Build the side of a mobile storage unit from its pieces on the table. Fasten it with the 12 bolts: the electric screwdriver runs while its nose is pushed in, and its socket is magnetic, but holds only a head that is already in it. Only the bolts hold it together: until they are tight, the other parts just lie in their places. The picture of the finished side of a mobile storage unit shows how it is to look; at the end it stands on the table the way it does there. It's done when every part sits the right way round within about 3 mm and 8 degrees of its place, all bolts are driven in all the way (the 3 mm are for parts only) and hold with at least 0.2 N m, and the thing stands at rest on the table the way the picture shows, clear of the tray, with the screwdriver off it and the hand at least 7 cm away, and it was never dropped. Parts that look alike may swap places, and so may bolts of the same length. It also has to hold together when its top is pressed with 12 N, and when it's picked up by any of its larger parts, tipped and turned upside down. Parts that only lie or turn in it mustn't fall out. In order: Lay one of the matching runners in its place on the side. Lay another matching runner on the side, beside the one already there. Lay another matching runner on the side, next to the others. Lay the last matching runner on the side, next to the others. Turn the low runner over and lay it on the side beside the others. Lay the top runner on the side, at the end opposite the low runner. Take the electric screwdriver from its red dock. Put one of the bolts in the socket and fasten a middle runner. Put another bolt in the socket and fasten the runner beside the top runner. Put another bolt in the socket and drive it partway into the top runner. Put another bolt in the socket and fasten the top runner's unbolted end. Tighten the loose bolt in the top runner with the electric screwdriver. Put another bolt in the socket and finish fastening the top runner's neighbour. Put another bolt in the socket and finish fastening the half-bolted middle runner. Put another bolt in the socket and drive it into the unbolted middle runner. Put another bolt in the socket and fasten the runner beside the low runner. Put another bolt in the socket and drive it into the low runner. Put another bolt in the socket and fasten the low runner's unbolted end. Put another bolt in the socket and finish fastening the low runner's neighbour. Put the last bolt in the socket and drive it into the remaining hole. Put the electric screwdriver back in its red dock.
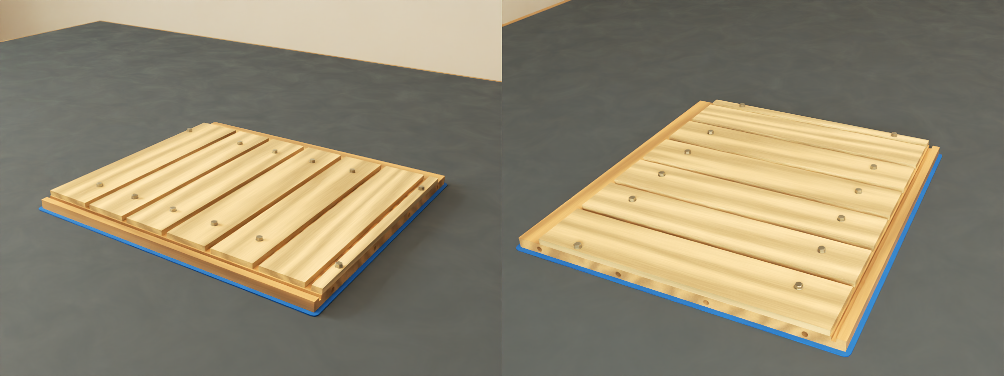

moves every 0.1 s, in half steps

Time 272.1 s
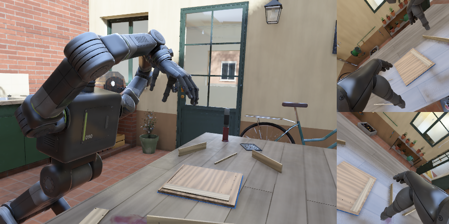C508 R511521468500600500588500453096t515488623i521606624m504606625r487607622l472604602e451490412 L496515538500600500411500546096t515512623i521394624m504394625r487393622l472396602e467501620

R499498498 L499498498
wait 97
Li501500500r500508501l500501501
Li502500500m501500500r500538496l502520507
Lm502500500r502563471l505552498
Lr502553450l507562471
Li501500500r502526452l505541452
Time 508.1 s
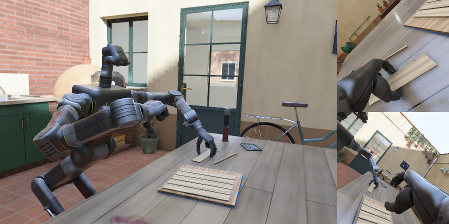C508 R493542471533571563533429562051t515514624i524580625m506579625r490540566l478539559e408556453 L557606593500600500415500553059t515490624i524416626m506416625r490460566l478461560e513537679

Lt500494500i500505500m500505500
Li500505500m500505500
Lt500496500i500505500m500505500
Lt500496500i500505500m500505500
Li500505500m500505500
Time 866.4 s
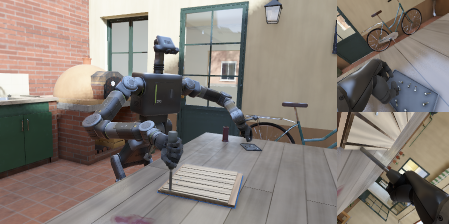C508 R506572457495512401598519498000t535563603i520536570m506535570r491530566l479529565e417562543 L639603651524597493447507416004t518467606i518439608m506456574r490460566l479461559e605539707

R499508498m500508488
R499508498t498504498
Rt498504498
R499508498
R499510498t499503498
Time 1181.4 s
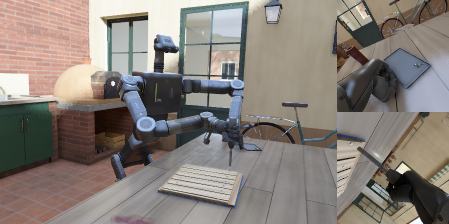C508 R574566512495509401599514496000t535563603i520537570m506535570r491531565l478530563e477564549 L622611635526597500472507404000t517461606i520449608m506457567r490460559l479460554e614517666

Rr499513489 Lm500500497r500499497l500499498
Lm500500497l500499498
Rm500507487 Lm500499498
Lt503488493r499499499l500499499
Lm500499499l500499499
Ri501509485 Lm500499499r500499499
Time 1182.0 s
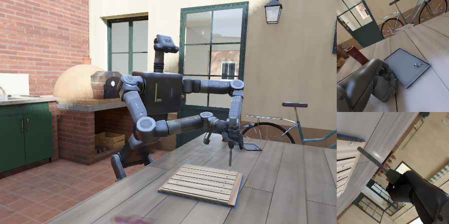C508 R574566512495509401599514496000t535563603i520537570m506535570r491531565l479530563e477564549 L622611635526597500472507404000t517461606i520449608m506456563r490458557l478459551e614517666

Lr500498499
hold
hold
Rm499508488
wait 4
Rm500507487
hold
Li502511493
hold
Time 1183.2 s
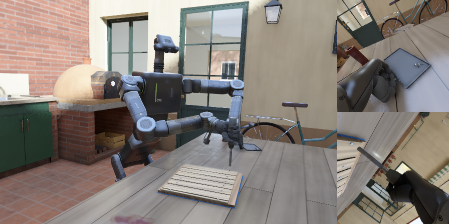C508 R574566512495509401599514496000t535563602i520537570m505535570r491531565l478530563e477564549 L622611635526597500472507404000t517461606i519449608m506455562r490457556l478458551e614517666

hold
hold
hold
Rm501508487r498512489
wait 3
Rl500512485
Li502510493
hold
Rl499511485
Rm500507487 Lt503488493
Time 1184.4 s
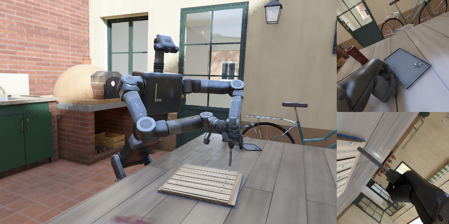C508 R574566512495509401599514496000t535563602i520537570m506535570r491531565l479530563e477564549 L622611635526597500472507404000t518461606i520449608m506455562r490457556l478458551e614517666

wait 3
R498494501504500498500 L498496501
R499482503513498496500i501509484 L499480503
R500472504525496492500 L499464503500496500500
R501476506541494489500 L492460502502484495500
R504488509555494485500 L484468499506468490500
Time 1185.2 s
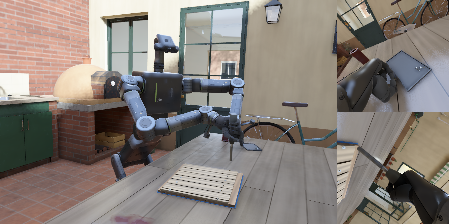C508 R575563513498526403600509501000t535563602i520537570m506535570r491531565l479530563e477563548 L622606636527596501477508403000t518461606i520449608m506455562r490457556l478458551e615515668

R511498513561492484500 L482478495511454486500
R518506518561492484500r499513489 L484482494514444482500
R525514524559492485500m499508487 L487484495513442480500
R531520532558492483500 L486484498513440480500e492514460
R536524538558492483500 L486484498514440482500
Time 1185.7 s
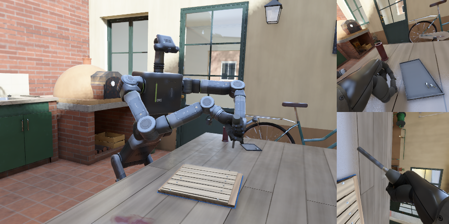C508 R581568519511571430599492508000t535563602i520537570m505535570r491531565l479530563e480563550 L618601636534590527526518405000t518461606i520449608m506455562r490457556l478458551e613518658

R534524537555494485500 L485484496514440482500
R520516523533496491500 L488484497514442482500
R504502509513498496500 L488482497513442480500
Rm500508488 L486480498511442481500e497508488
R496494500 L486480498511440481500
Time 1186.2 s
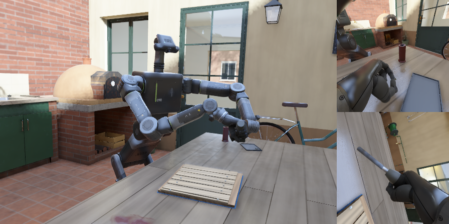C508 R587573525519585451598483508000t535563602i520537570m505535570r491531565l479530563e482564553 L615597636526580554574520436000t518461606i520449608m506455562r490457556l478458551e612522653

L486482498513440480500t504488492
L487486500514440482500
Rm501507487 L489486496513442480500t503488492e503504507
L491486495513442480500
R496496502500500500500 L493486495513440480500
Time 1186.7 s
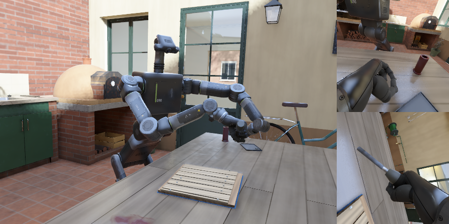C508 R587573525519585451598483508000t535563602i520537570m506535570r491531565l479530563e482565552 L612593635504569572599509485000t519461606i520449608m506455562r490457556l478458551e612523655

L493486495511440481500
R496496502 L490488494511440481500e504494527
L488488490514440482500
L485488478519442489500
L483490464524442495500
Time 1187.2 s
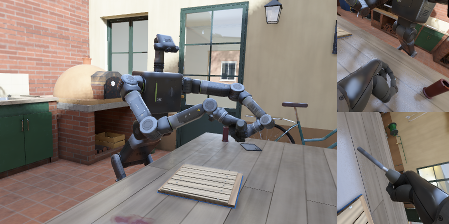C508 R587573525519585450598483508000t535563602i520537570m506535570r491531565l479530563e482564553 L608590632474561575592492539000t519461606i520449608m506455562r490457556l478458551e613523661

L484490448525442497500
L486492438525442497500
Rm500508488 L485496436525442497500e497526499
L484500439525440497500
L486502444525440497500i501510494e501528524
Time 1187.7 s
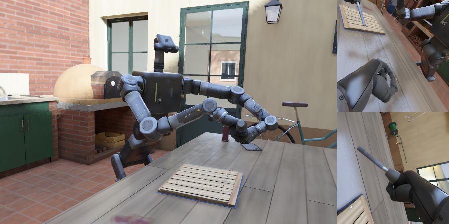C508 R587573525519585451598483508000t535563602i520537570m506535570r491531565l479530563e482565552 L603589616437546563560476577000t519461606i520449608m506455562r490457556l478458551e613528661

L487498446523442498500e500528531
L485498445526442499500e499528538
L481496443526440499500i501510494e500520540
L482498440525440497500t502487492
L482498440525440497500
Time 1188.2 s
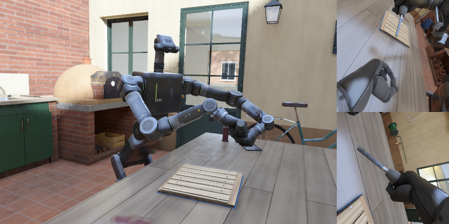C508 R587573525519585451598483508000t535563602i520537570m506535570r491531565l479530563e482564552 L600588602414536536519458589000t519461606i520449608m506455562r490457556l478458551e613533670

L481500438525440497500
L481500438525440497500
Ri502509485m499507487 L482498440525442497500
L481500443525440497500
L479498443525440497500e506464499
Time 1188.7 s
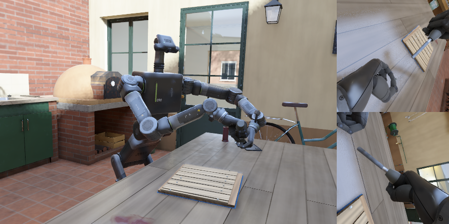C508 R587573525519585450598483508000t535563603i520537570m505535570r491531565l479530563e482564552 L595589582407535491469437571000t519461606i519449608m506455562r490457556l478458551e614529676

R498498505 L479498448523446498500
R503508516504500498500 L486496467513466498500
R510520529 L492498488504488500500
R509524538504500498500m500507487 L498498501
R508520539 Li502509494
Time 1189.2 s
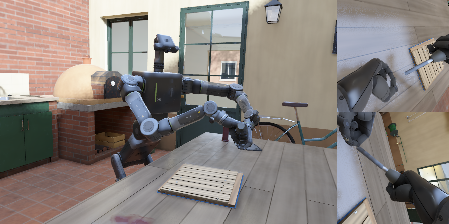C508 R589577530520585452598482508000t535563603i520537570m505535570r491531565l479530563e483567555 L593589574412538471453431554000t519461606i519449608m506455562r490457556l478458551e614523674

R502510523
R499500507i501509485
hold
hold
Rm501508487l499511486
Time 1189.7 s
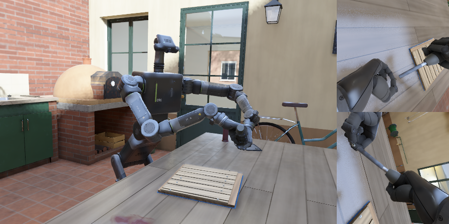C508 R589579533520586452598482508000t535563602i520537570m506535570r491531565l478530563e483568557 L593589574412538472453431554000t519461606i519449608m506455562r490457556l478458551e614523674

R496496502 Lt502487491
hold
Rr498512488
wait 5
Rm500507487 Li502509495
hold
Rr499513489
hold
hold
hold
Rl499511485
hold
hold
Rl500511485
Rm499508488
hold
hold
hold
Rl499511485
Ri501509484
R497498504m500507487
R499502512
R498502514
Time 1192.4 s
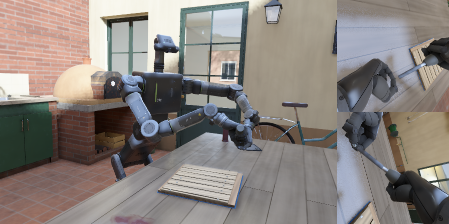C508 R589580534520586452598482508000t535563602i520537570m505535570r491531565l478530563e483569557 L593589574412538472453431554000t519461606i519449608m506455562r490457556l478458551e614523674

L498496501t501487491
R497496504m501508488
hold
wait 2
R496496502
R498500505
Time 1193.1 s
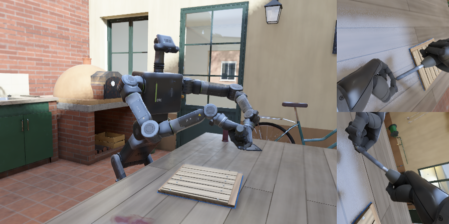C508 R589580535520586452598481508000t535563602i520537570m506535570r491531565l478530563e483569558 L593589574412538472453431554000t519461606i519449608m506455562r490457556l478458551e614523674

R500504509
R501504511
R499504512 Lt502487490
R499504512m500507487
R498504510
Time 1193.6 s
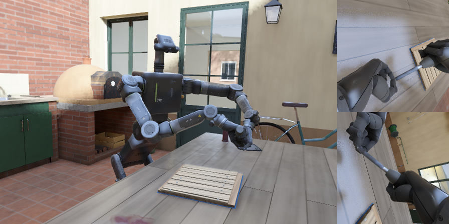C508 R590581536520586453598481508000t535563602i520537570m506535570r491531565l478530563e483570559 L593589575412538472453430554000t518461606i519449608m506455562r490457556l478458551e614523674

R498504510
hold
hold
R497502508
hold
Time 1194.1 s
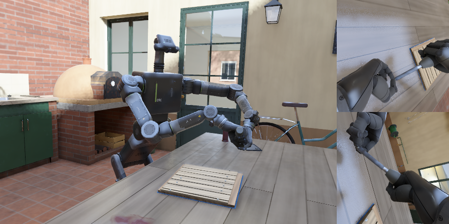C508 R590582536520586453598481507000t535563602i520537570m506535569r491531565l478530563e483570559 L593590575412538472453430554000t518461606i519449608m506455562r490457556l478458551e614523674

R498502510
R498502510
R498504510
R500504509
R500504509i502509485
